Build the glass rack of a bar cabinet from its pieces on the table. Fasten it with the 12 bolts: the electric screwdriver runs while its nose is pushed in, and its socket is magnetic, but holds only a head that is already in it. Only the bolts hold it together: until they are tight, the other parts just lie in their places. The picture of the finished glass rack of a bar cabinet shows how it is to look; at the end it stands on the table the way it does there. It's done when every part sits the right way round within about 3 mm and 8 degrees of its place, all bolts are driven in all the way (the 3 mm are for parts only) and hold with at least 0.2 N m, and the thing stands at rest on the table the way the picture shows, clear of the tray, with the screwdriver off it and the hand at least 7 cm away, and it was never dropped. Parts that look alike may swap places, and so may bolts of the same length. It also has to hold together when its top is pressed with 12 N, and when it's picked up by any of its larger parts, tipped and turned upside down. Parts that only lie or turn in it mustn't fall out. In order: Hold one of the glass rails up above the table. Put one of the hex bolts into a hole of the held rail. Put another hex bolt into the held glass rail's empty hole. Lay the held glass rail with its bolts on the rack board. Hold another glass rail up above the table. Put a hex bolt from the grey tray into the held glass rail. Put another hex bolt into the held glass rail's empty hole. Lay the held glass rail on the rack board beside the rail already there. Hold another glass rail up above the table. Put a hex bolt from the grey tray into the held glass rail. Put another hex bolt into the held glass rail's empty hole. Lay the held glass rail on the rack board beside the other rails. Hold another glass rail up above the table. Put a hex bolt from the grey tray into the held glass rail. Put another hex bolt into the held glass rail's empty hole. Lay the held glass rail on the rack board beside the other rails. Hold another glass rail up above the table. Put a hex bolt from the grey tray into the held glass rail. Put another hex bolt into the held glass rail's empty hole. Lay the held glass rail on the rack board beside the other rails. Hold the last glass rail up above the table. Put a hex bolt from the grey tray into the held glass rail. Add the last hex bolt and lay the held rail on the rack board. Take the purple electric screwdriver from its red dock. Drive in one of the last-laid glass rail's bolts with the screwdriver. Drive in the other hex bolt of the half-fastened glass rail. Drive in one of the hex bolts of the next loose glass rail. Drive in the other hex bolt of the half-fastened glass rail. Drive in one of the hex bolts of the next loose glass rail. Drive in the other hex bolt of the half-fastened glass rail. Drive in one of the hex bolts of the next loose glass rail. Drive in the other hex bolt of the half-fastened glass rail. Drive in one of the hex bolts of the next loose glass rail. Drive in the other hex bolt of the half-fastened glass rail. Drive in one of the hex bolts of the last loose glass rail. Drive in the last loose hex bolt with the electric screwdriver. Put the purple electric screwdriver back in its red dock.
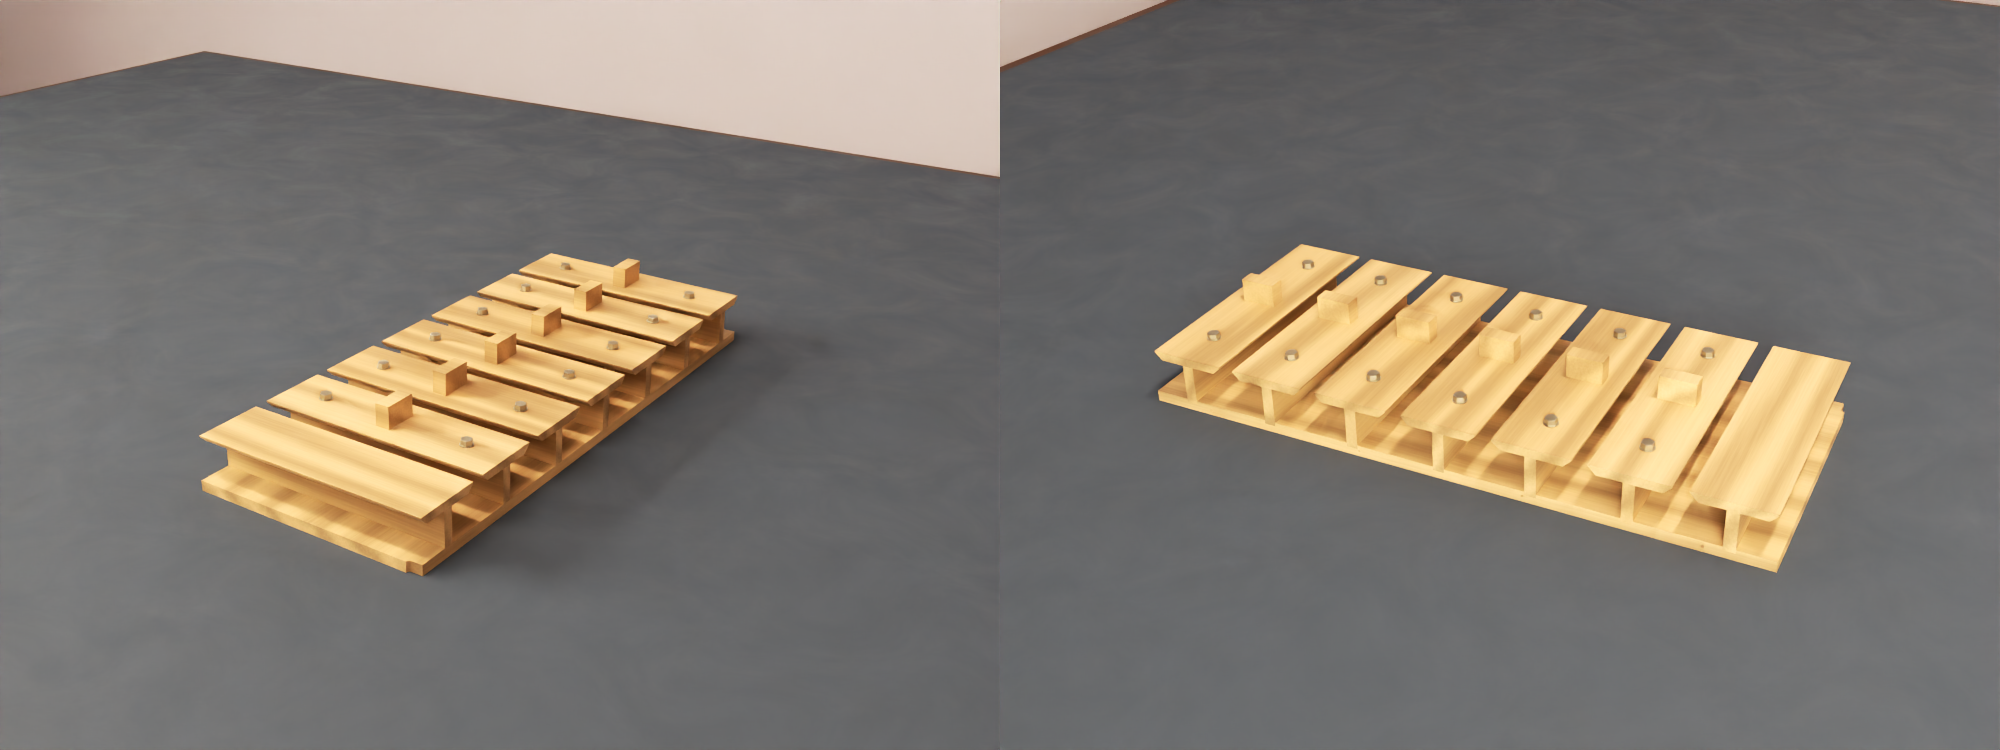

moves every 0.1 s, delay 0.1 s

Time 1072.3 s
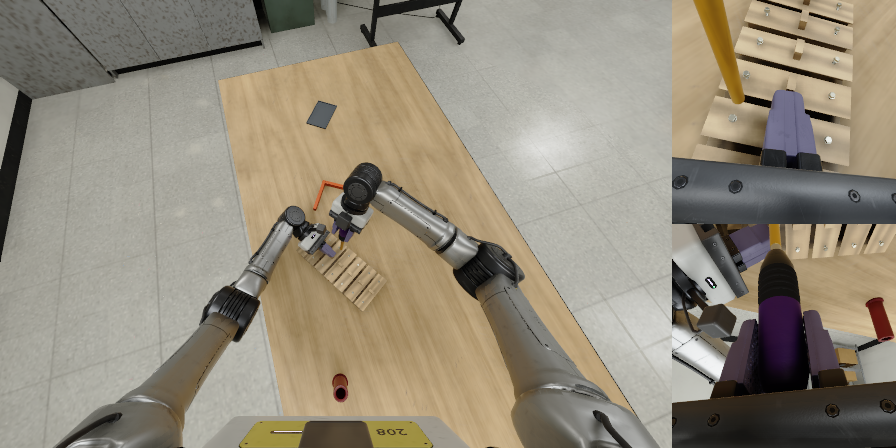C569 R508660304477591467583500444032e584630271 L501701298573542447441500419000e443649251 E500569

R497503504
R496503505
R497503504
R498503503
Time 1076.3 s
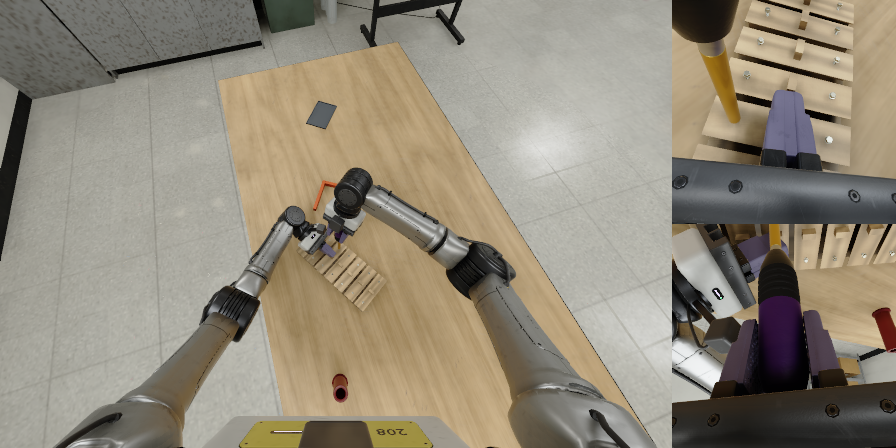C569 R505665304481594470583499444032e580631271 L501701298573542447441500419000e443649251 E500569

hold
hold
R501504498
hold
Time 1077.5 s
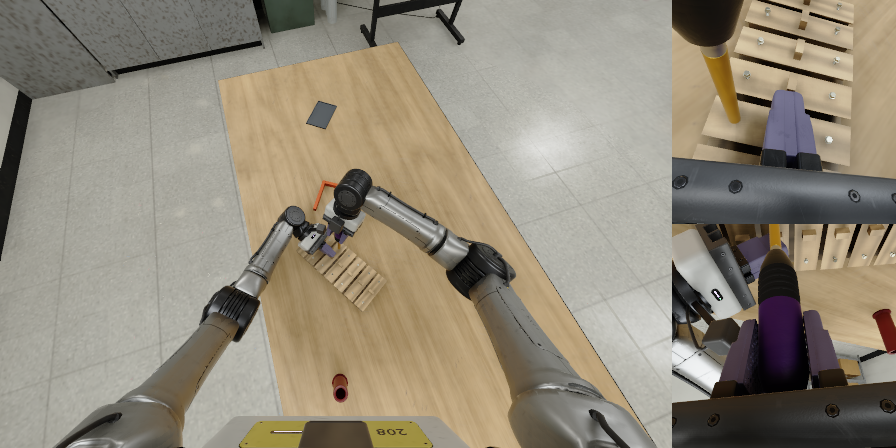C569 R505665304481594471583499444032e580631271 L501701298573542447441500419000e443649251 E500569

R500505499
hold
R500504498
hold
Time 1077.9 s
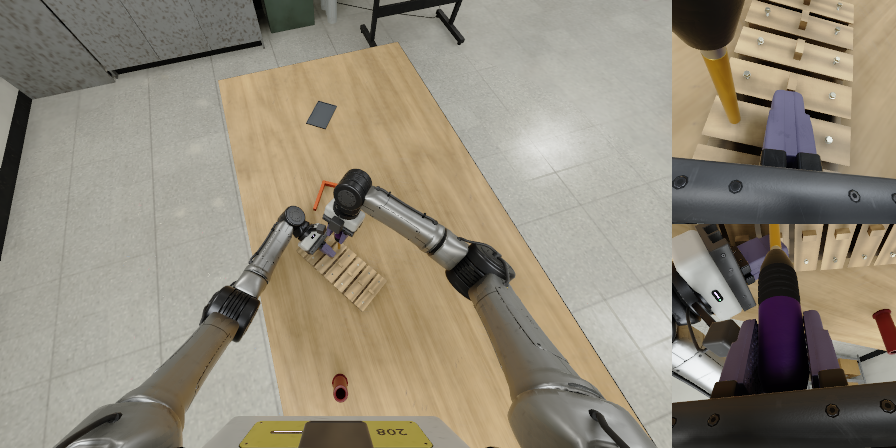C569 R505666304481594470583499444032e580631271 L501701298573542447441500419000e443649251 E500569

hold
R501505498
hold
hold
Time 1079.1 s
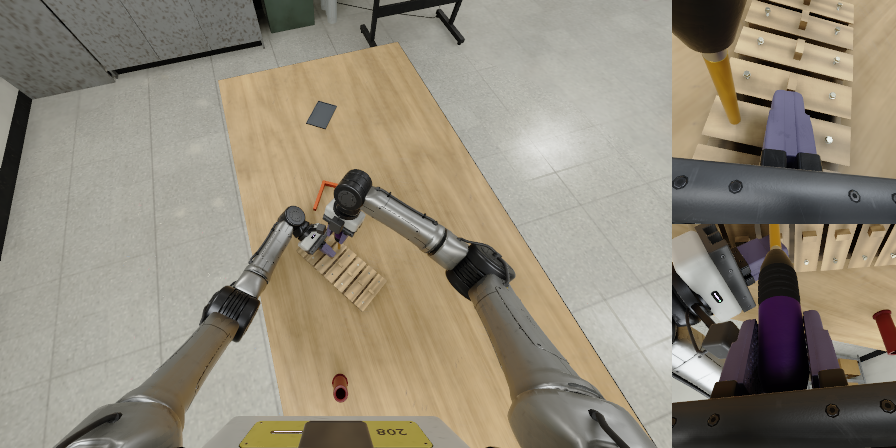C569 R505666304481594470583499444032e580631271 L501701298573542447441500419000e443649251 E500569

hold
hold
hold
hold
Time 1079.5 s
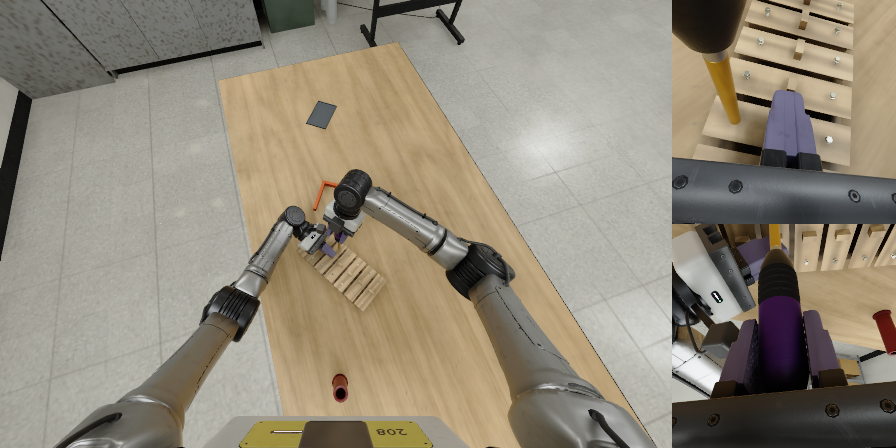C569 R505666304481594470584499445032e580631271 L501701298573542447441500419000e443649251 E500569

hold
hold
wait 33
R500502498
R500500497
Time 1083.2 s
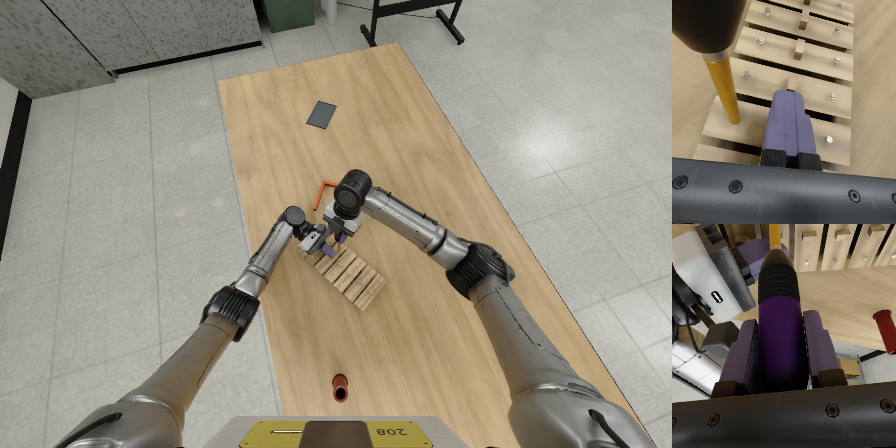C569 R505666304481594470583499444032e580631271 L501701298573542447441501419000e443649251 E500569

R501496496
R502493494
R502490489498500500500
R500489484497500500500
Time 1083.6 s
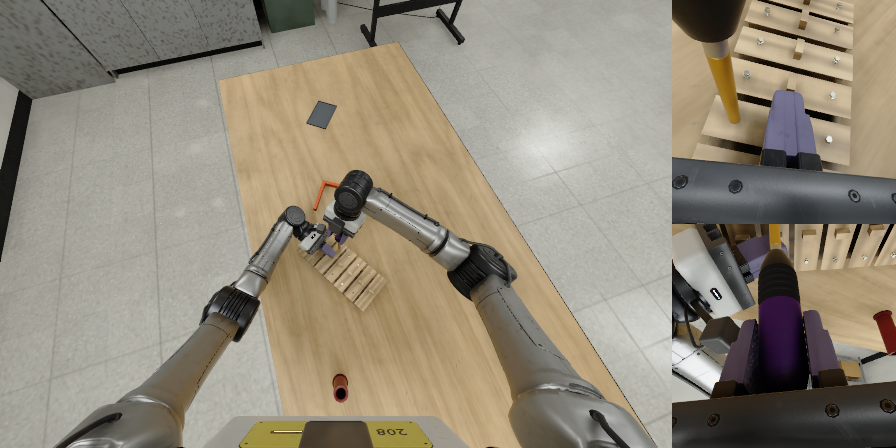C569 R505664302481594471583500444032e582631271 L501701298573542447441500419000e443649251 E500569

R495492477497500500500e504501497
R490495473497500500500e502499500
R483498476497500500500
R478499482497500500500
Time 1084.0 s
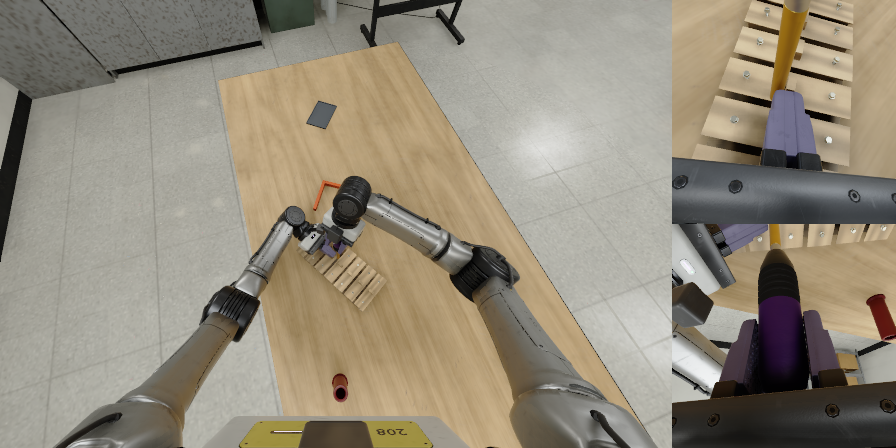C569 R502661293481593467583497444032e581632270 L501701298573542447441500419000e443649251 E500569

R476499487497500500500
R478499492497500500500
R483499498
R489499501
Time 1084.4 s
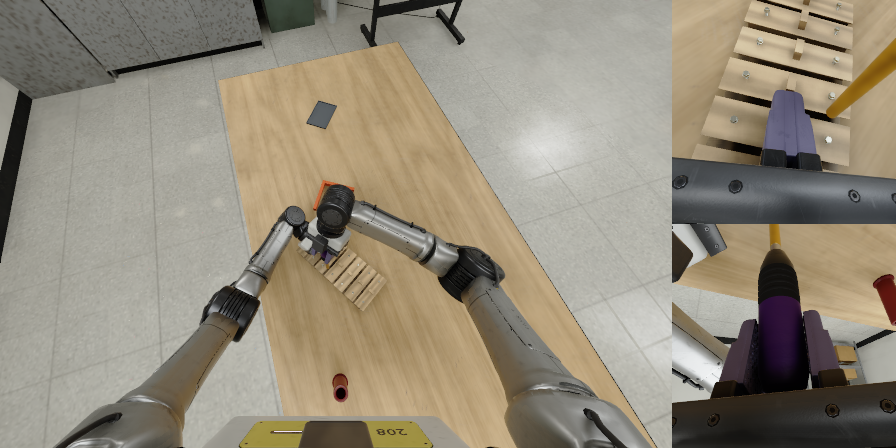C569 R493661288481591463583495444032e573633271 L501701298573542447441500419000e443649251 E500569

R495499502
hold
hold
hold
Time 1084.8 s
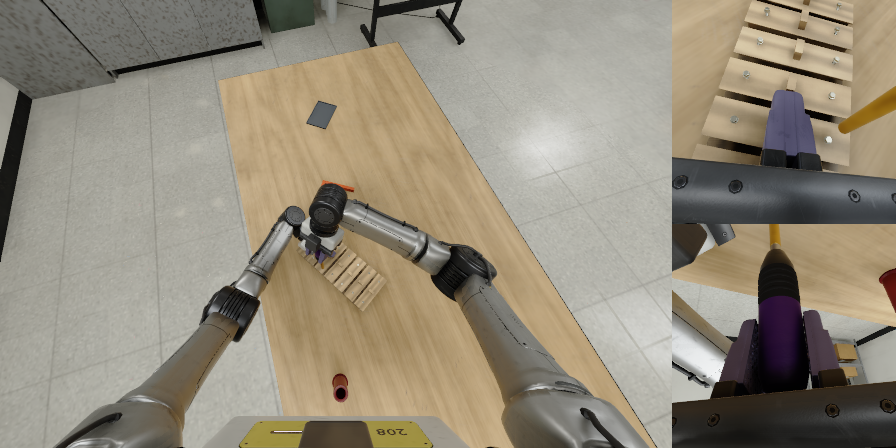C569 R491661289481591463583495444032e572633271 L501701298573542447441500419000e443649251 E500569

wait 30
R500500500
R499502503
R499503506
R499503506
R499502505
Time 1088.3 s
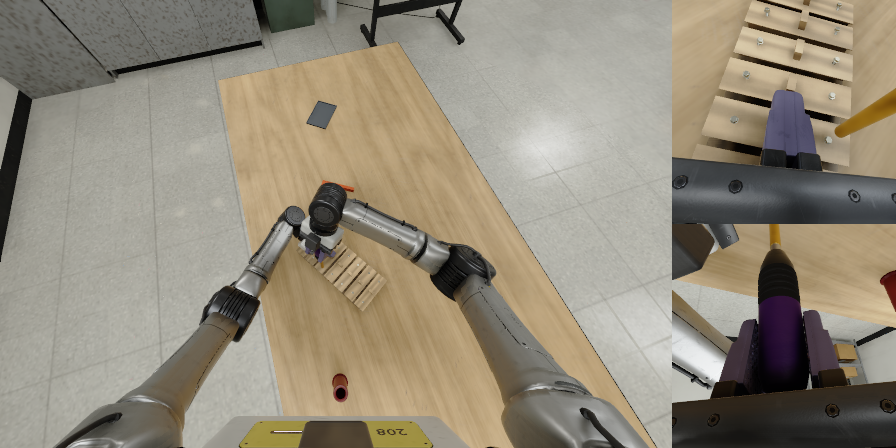C569 R490662290481591463583495444032e571633271 L501701298573542447441500419000e443649251 E500569

R499502503
R500502502
hold
hold
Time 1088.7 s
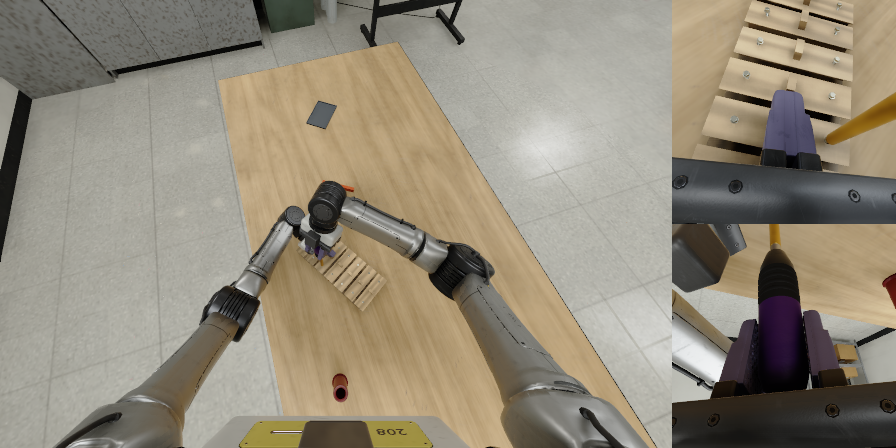C569 R490663292481591463583495444032e571633272 L501701298573542447441500419000e443649251 E500569

R500500499
hold
Re498503497
hold
hold
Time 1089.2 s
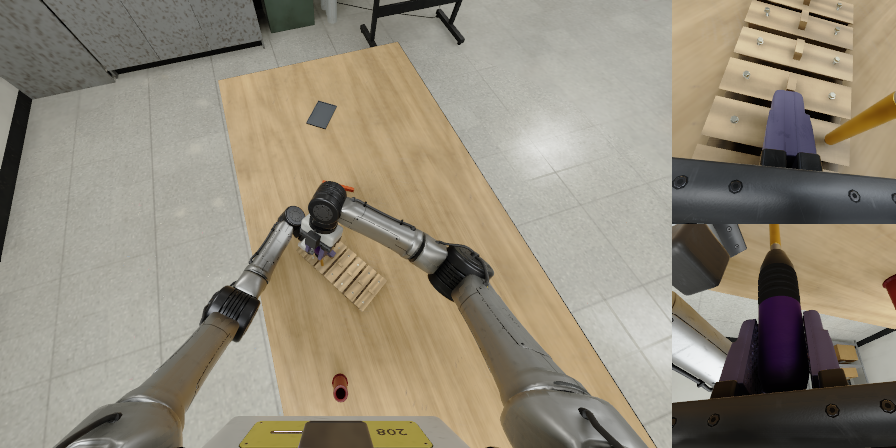C569 R490663292481591463583495444032e570634271 L501701298573542447441501419000e443649251 E500569

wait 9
R500499501
R499499501499500499500
R499499501
R499500500
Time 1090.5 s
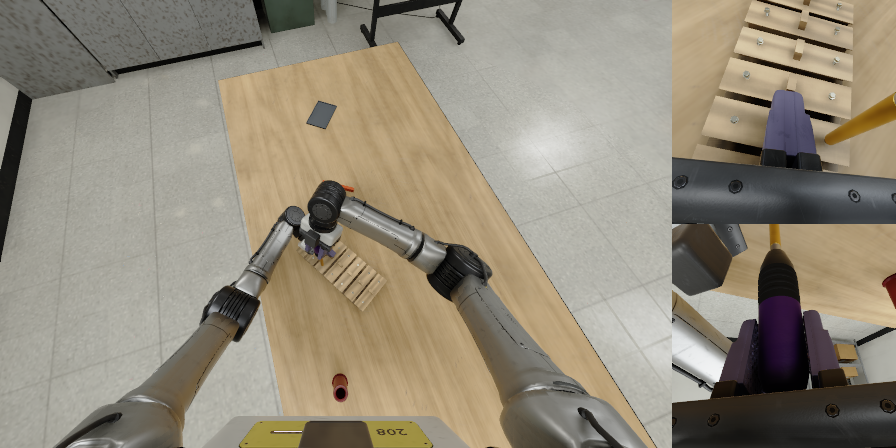C569 R490663292482591463583494444032e570633271 L501701298573542447441501419000e443649251 E500569

hold
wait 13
R501500499
R501501499
R500502500
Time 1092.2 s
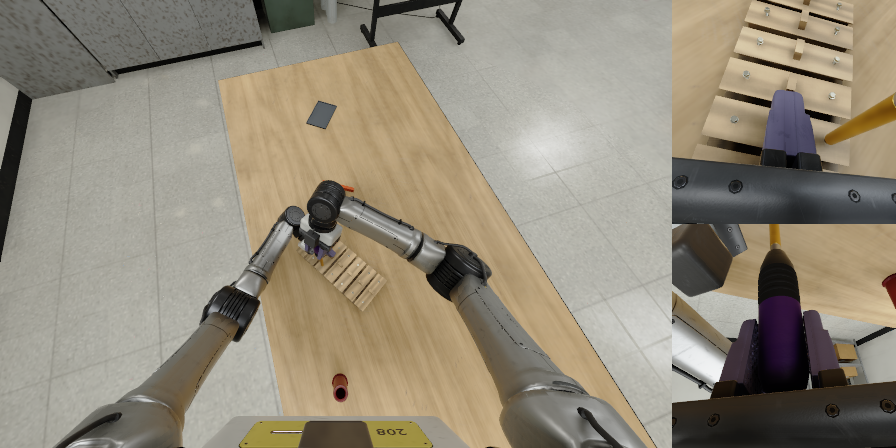C569 R490664292482591463583494444032e570633271 L501701298573542447441501419000e443649251 E500569

R499503500
R500504499
R500505498
R500506498
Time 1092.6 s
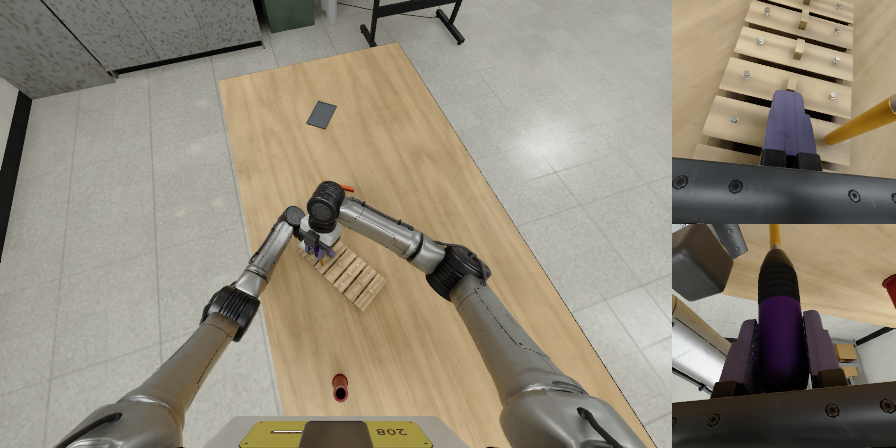C569 R490664292482591462583494444032e570634271 L501701298573542447441501419000e443649251 E500569

hold
hold
R501503495501500500500
R501502493503500501500
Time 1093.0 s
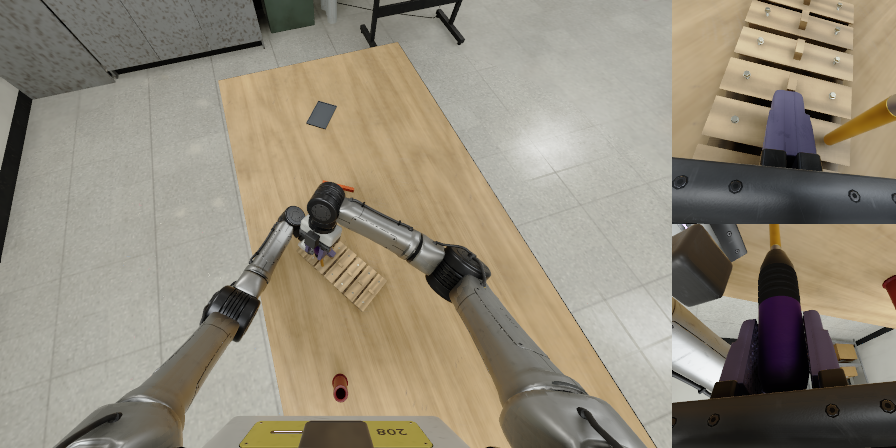C569 R490665292482591463583494444032e570634271 L501701298573542447441501419000e443649251 E500569

R501503492503500501500
R500503494502500500500
R500502494502500500500
R501502493502500501500
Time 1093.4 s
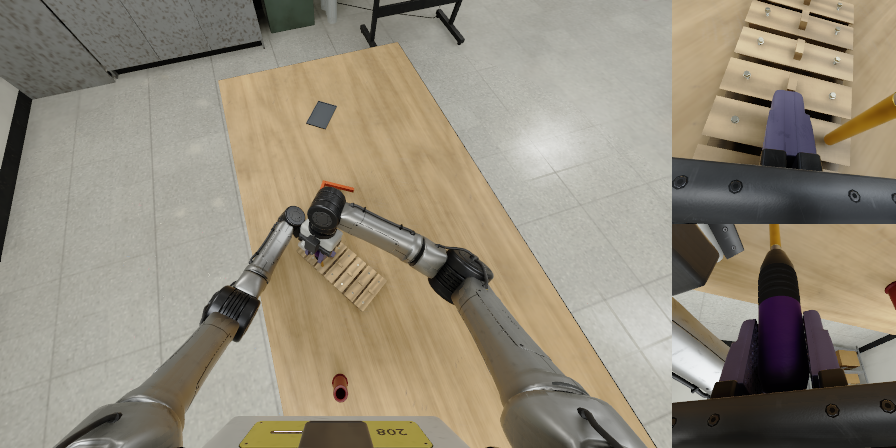C569 R490665290482593467583496444032e571635270 L501701298573542447441501419000e443649251 E500569

R501503493503500501500
R501503494502500501500
R500503496501500500500
hold
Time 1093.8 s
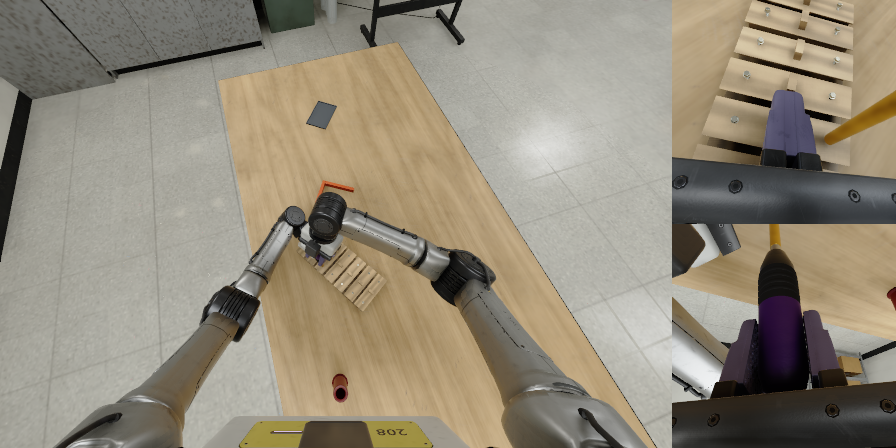C569 R490665288481594471583499444032e573635269 L501701298573542447441501419000e443649251 E500569

R500504498
hold
R500504498
R500504499
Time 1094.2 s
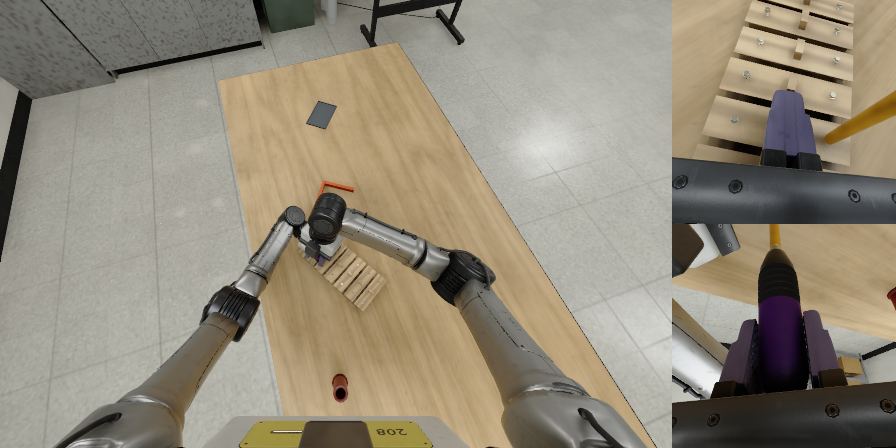C569 R490665288481594470583499444032e572635269 L501701298573542447441501419000e443649251 E500569

hold
hold
hold
R501504498
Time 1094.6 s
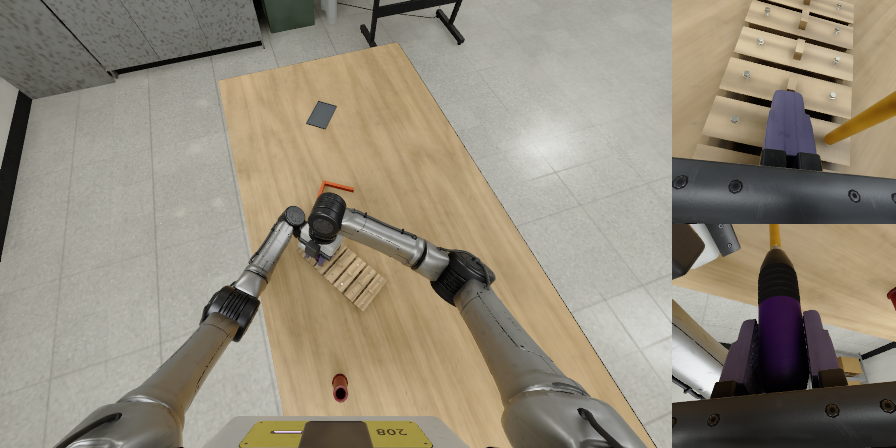C569 R490665288481594470583499444032e572635269 L501701298573542447441501419000e443649251 E500569

hold
R500504498
R500504499
hold
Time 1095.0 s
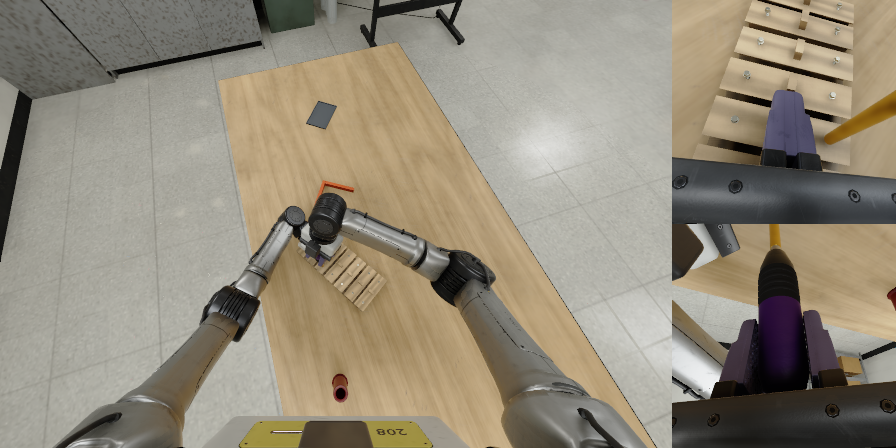C569 R490665288481594470583499444032e572636268 L501701298573542447441501419000e443649251 E500569

R500504499
hold
R501504498
hold
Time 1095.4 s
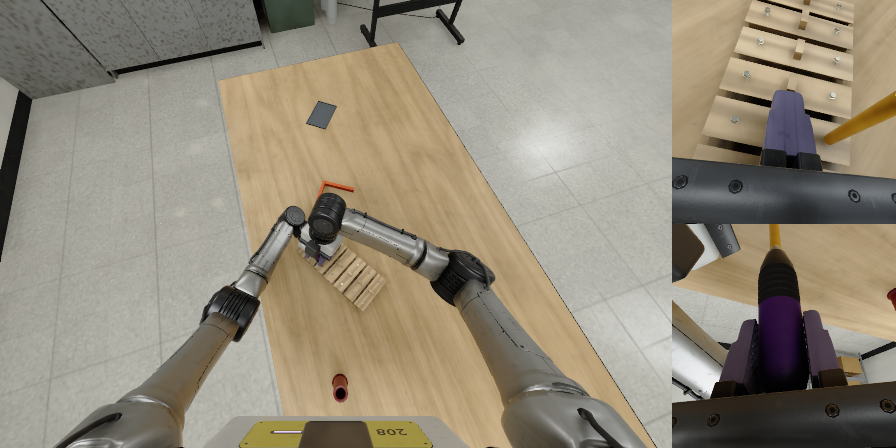C569 R490665288481594470583499444032e572636268 L501701298573542447441501419000e443649251 E500569

hold
R500504499
hold
hold
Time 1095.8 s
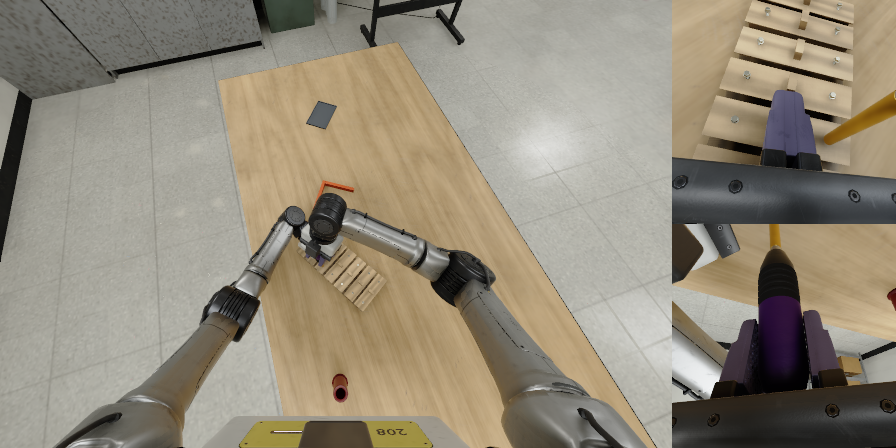C569 R490666288481594470583499444032e572636268 L501701298573542447441501419000e443649251 E500569

R500504498
hold
R500504498
hold
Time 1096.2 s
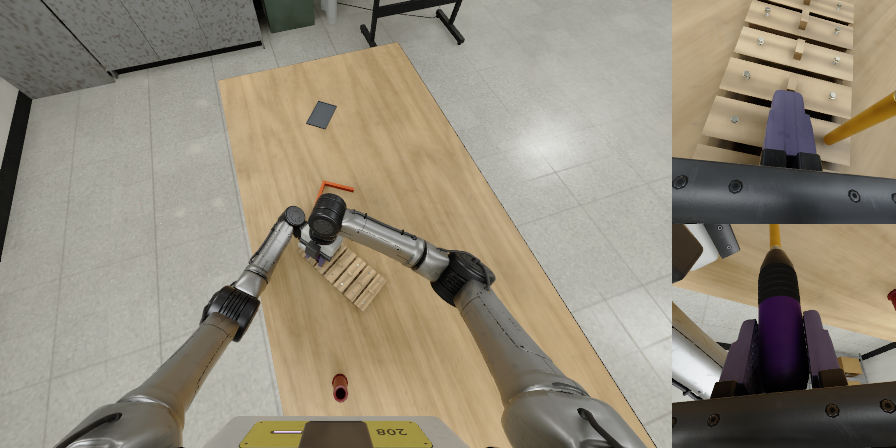C569 R490666288481594470583499444032e572636268 L501701298573542447441501419000e443649251 E500569

R500504498
hold
R500504498
hold
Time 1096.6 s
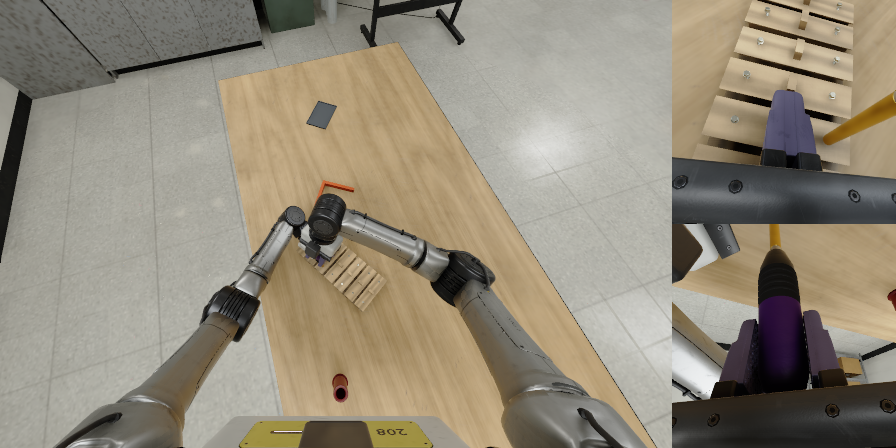C569 R490666288481594471583499444032e572636268 L501701298573542447441501419000e443649251 E500569

hold
hold
hold
hold
